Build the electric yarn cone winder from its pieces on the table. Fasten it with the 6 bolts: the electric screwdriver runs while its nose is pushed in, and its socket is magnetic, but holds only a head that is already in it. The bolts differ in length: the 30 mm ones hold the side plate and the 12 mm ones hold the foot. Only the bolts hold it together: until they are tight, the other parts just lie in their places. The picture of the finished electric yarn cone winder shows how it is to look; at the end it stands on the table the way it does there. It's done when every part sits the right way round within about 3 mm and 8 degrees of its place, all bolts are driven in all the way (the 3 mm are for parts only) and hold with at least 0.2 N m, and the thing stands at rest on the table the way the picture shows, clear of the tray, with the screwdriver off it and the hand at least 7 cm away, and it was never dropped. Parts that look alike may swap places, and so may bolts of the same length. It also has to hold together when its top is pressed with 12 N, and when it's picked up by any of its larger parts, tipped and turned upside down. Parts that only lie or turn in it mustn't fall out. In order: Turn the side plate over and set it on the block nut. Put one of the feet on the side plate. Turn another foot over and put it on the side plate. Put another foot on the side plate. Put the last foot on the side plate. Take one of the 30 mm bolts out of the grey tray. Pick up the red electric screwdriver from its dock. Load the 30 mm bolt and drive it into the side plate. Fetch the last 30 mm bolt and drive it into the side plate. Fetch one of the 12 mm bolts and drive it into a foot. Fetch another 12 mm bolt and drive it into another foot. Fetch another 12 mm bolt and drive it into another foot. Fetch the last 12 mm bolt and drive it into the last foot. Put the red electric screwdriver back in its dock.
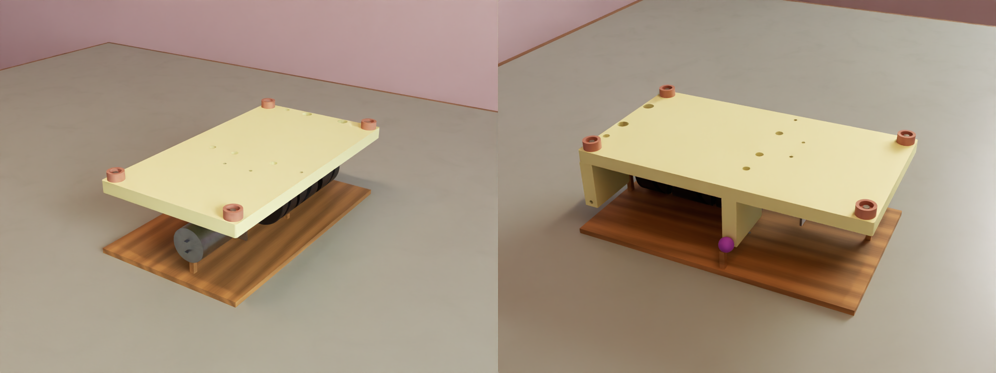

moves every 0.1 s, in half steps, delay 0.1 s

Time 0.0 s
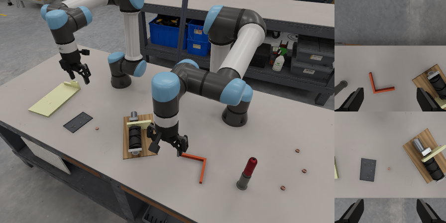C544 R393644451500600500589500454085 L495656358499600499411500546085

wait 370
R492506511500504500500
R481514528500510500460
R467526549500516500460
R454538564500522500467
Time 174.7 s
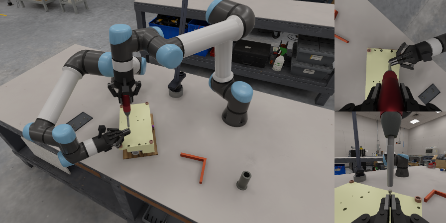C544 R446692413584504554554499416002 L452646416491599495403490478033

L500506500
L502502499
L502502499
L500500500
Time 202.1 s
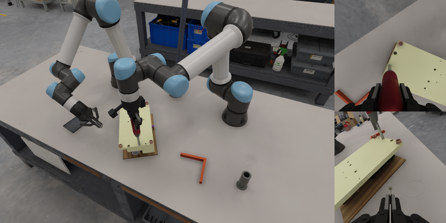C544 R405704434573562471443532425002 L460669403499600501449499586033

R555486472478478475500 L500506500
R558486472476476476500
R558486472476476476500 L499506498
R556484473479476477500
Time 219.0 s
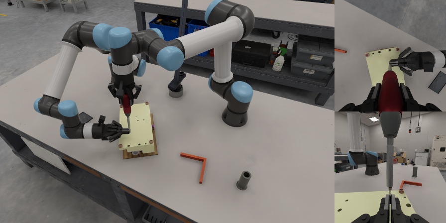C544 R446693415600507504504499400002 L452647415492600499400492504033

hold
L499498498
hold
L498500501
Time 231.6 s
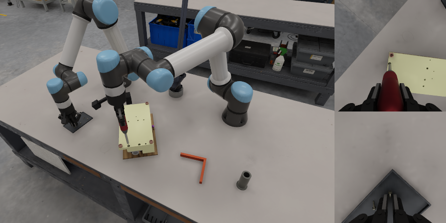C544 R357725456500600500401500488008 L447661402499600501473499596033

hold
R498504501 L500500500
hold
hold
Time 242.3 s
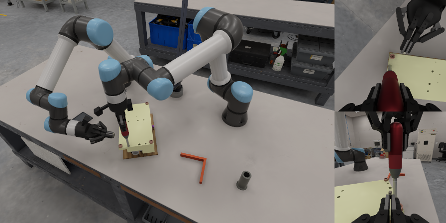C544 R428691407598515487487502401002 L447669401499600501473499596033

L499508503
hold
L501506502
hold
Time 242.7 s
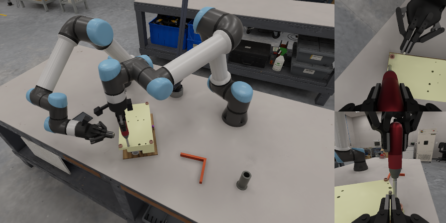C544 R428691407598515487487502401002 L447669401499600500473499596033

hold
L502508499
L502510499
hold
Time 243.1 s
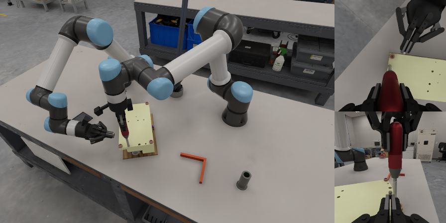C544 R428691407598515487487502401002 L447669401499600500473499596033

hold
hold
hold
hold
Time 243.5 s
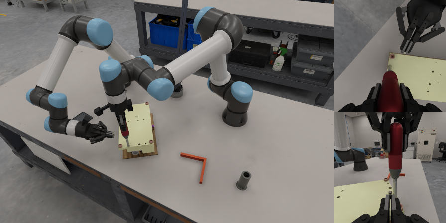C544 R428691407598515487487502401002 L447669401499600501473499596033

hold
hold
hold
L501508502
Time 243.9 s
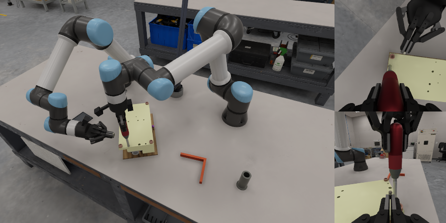C544 R428691407598515487487502401002 L447669401499600501473499596033

hold
L500508500
hold
hold
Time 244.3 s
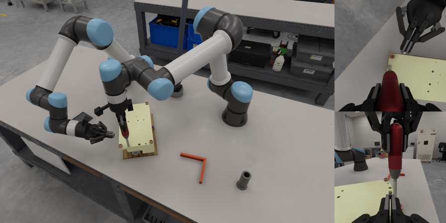C544 R428691407598515487487502401002 L447670401499600501473499596033

hold
hold
L502508499
L500508500
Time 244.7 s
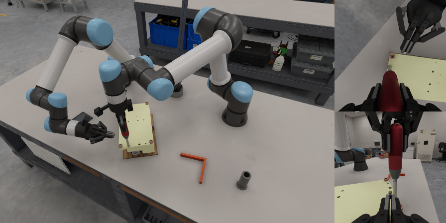C544 R428691407598515487487502401002 L447670401499600501473499596033

hold
hold
hold
hold
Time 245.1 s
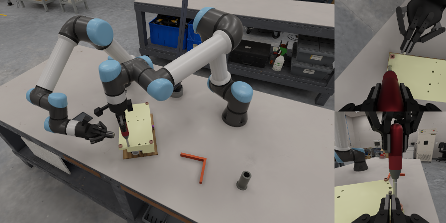C544 R428691407598515487487502401002 L447670401499600501473499596033

L500508500
hold
hold
hold
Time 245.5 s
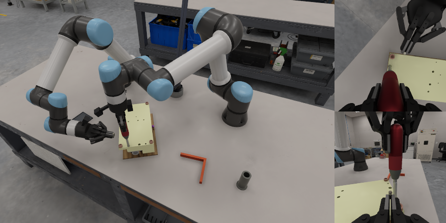C544 R428691407598515487487502401002 L447670401499600501473499596033

hold
hold
hold
hold
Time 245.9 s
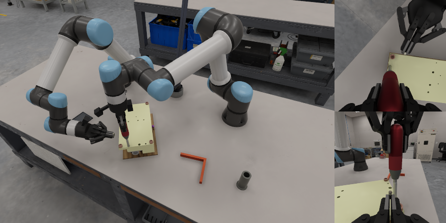C544 R428691407598515487487502401002 L447670401499600501472499596033

L500506500
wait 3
L500508500
hold
hold
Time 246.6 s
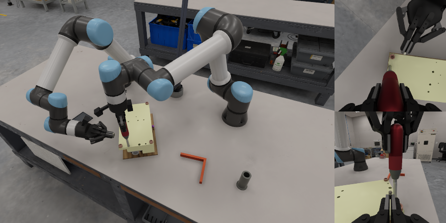C544 R428691407598515487487502401002 L447670401499600501473499596033

hold
hold
hold
hold
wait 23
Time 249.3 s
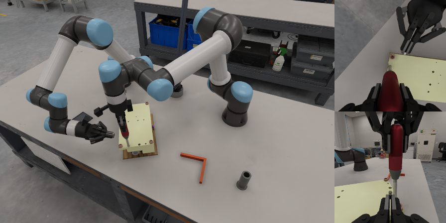C544 R428691407598515487487502401002 L447670401499600501473499596033

hold
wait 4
L500506500
L500498500
L500488500
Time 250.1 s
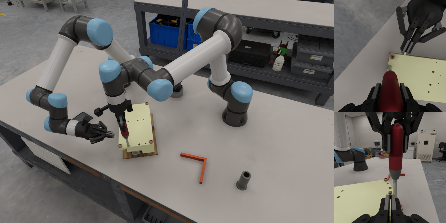C544 R428691407598515487487502401002 L447670401499600501473499596033

L500476500
L498456501499502503500
L488434504500510504500
L474420507501518506500
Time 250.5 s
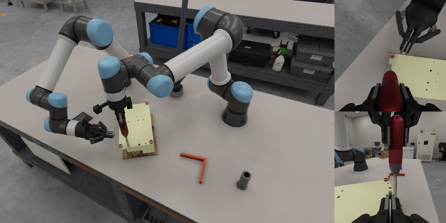C544 R428691407598515487487502401002 L447665401498600500473499596033

L461416511500526509500
L456420516500528509500
L462436518499524507500
L470452516501516506500
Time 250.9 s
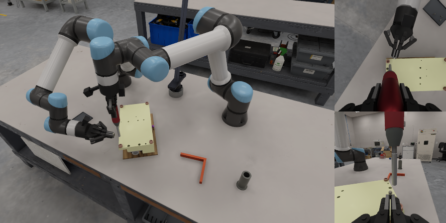C544 R428691407598515487487502401002 L439648404492600501491498600033

L480480510502508504500
L489500506
L496508502
hold
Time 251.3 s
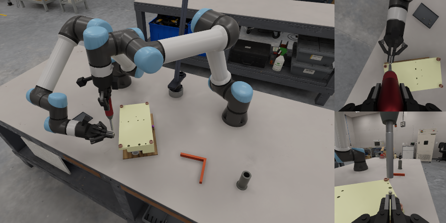C544 R428691407598515487487502401002 L435642406490599502499498600033

hold
hold
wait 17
L500502500
L500508500498500501500
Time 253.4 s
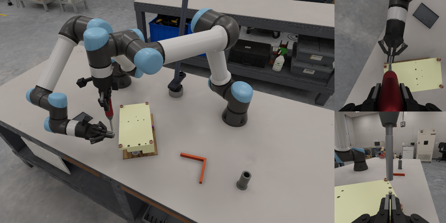C544 R428691407598515487487502401002 L435643406490599502498498600033

L501514502
L501516502
L500516500
R500498500 L500510500
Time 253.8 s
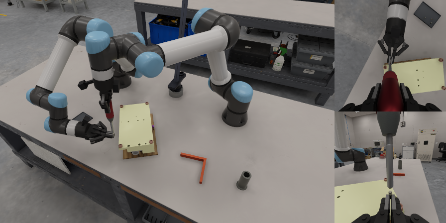C544 R428691407598515487487502401002 L435646406490599502498498600033

L500506500
L500504500
hold
L498500501
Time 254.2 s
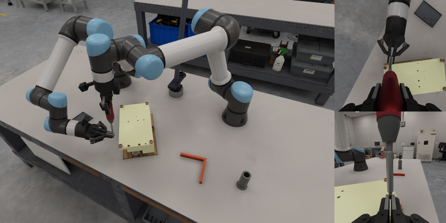C544 R428691407598515487487502401002 L435648406490599502498498600033

hold
hold
hold
L498500501
L498500501500494500500
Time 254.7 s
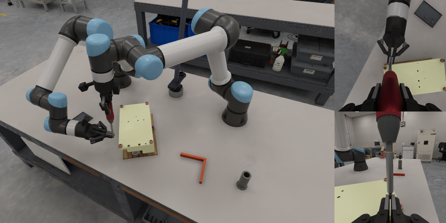C544 R428691407598515487487502401002 L434648406490599501498498600033

L494500501501478497500
L494498501503466496500
L494498501503462496500
L494498501501462497500
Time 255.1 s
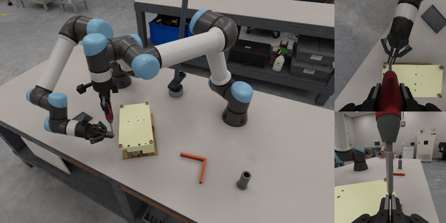C544 R428691407598515487487502401002 L433648406492600501484498599033

L494500501501462497500
L496500500502462499500
L496500500502462499500
L496500500502462499500
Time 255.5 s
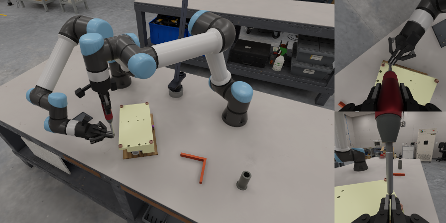C544 R428691407598515487487502401002 L432648407494600500453498588033

L496500500500462500500
L496498502499462498500
L496498502499462498500
L497498499502462499500
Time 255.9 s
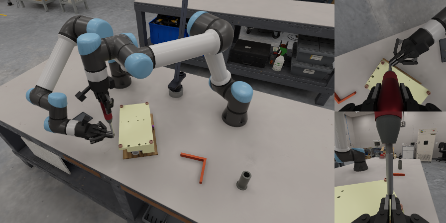C544 R428691407598515487487502401002 L432649407496600499433498574033

L499498498502462499500
L498498501500462500500
L498498501499462498500
L498498501499462498500
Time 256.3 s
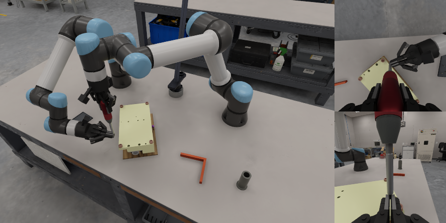C544 R428691407598515487487502401002 L431649407498600498412499548033

L500498500500462500500
L500498500500472500500
L500500500500492500500
L500498500500506500500
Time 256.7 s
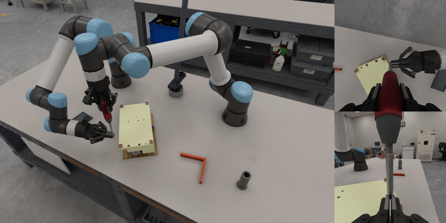C544 R428691407598515487487502401002 L431649407499600498404499527033

hold
hold
hold
hold
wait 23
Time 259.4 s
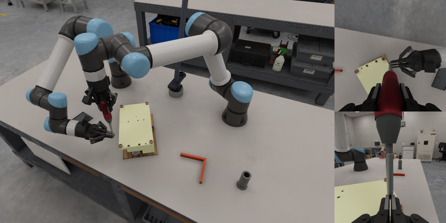C544 R428691407598515487487502401002 L431649407499600498404499530033

hold
R500502500500500500514
R500502500500500500508
R500500500
hold
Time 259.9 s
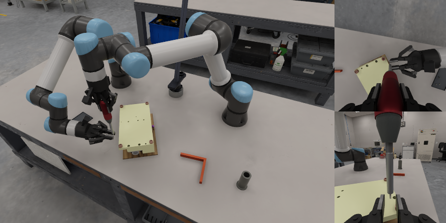C544 R428691407598515487487502401014 L431649407499600498404499530033

hold
hold
R496500502
R488500504 L500494500
R476504510503502501500 L509488500
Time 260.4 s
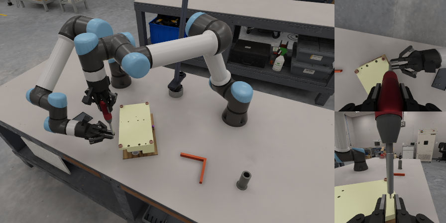C544 R428691407598515487487502401014 L431649407499600498404499530033

R461510520507506505500 L525484501
R452514529513512511503 L549490499
R454516537518518518503 L571504497
R459516542520522521495 L583514495
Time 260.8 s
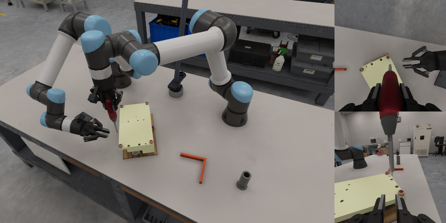C544 R419693412596521482480508402017 L439647407499600498404499530033

R457516543521522523500 L593516497
R459516543523522522500 L596518498
R460518545523524522500 L594518499
R462518544523524522500 L589520502
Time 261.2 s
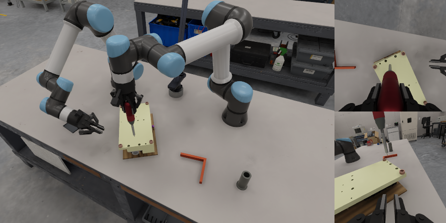C544 R410697421588539472463519409013 L458651406498600498405499530033

R463514542523522522500 L580520502
R462514540521522523500 L562522502
R462514540521522523500 L534522500
R465514541523522522500 L513518500
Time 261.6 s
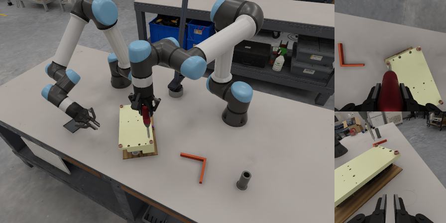C544 R401701430575556466445526421013 L474657406498600498405499530033

R464514539523522522500 L504508500
R466516538523522522500 L500500500
R467514540523522522500
R466512538523522522500
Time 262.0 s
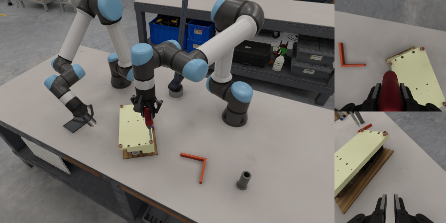C544 R395703438562570465431528434013 L475659406499600498404499530033

R466512538523522522500
R465514541524522521500
R465514541524522521500
R466516542524522524500
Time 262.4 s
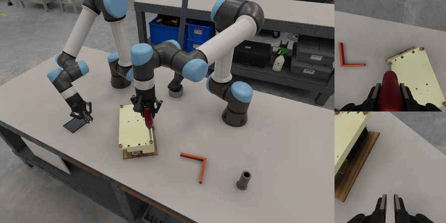C544 R386707447542585470415525453013 L475659406499600498404499530033

R464516543524522524500
R462516544523522522500
R464518543524520521500
R462520544524520521500
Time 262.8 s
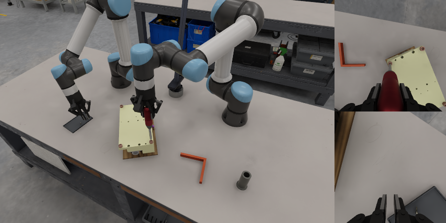C544 R378710457524595479406517472013 L475659406499600498404499530033

R459522548523522522500
R459524548523522522500
R462528544523520522500
R469530536518516518500
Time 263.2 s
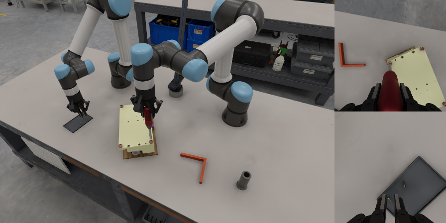C544 R369715467507599493401506490013 L475659406499600498404499530033

R482532527512510510500
R492524515
R498512505
hold
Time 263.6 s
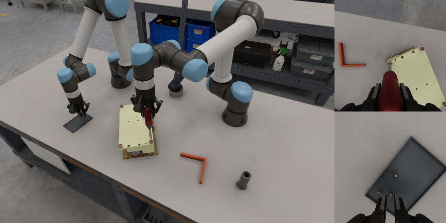C544 R365721471501600499400501496013 L475659406499600498404500530033

R500500500
hold
hold
hold
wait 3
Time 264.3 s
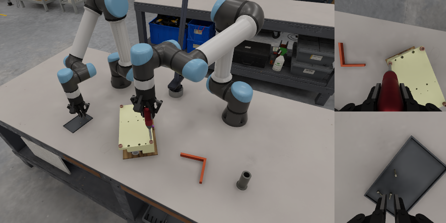C544 R365721471500600499400500496013 L475659406499600498404500530033

hold
hold
hold
hold
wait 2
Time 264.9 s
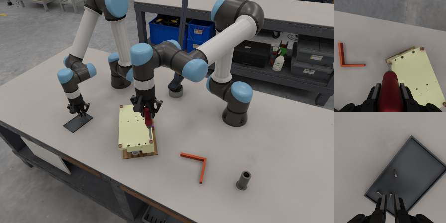C544 R365721471500600499400500496013 L475659406499600498404500530033

hold
hold
hold
hold
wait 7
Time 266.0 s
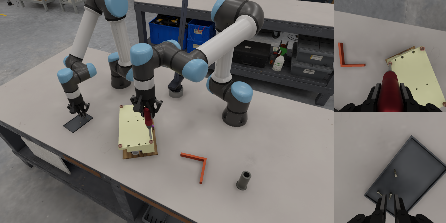C544 R365721471500600499400500496013 L475659406499600498404500530033

R500504500 L500500500
R499510498 L500504500
R497514499 L500508500
R498512501 L500510500
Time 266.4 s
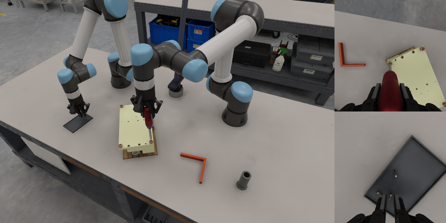C544 R365721471500600499400500496013 L475659406499600498404500530033

R498508501 L500510500
R500506500 L500508500
hold
R496502502 L501500502
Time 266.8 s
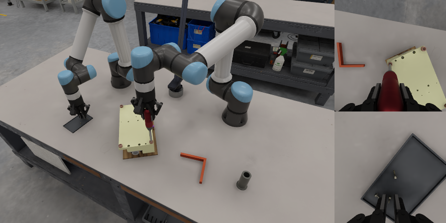C544 R365724471500600500400500496013 L475662406499600498404500530033

R494500501 L501500502
R491500500 L500500500
R490498498 L499500498
R488500499 L497502499
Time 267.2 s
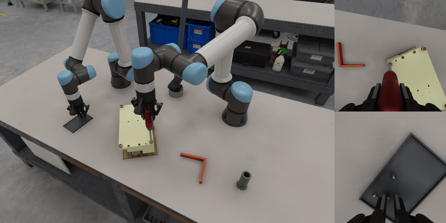C544 R364724472500600499400500496013 L475662406499600498404500530033

R488500499
R490500498
R493500499
hold
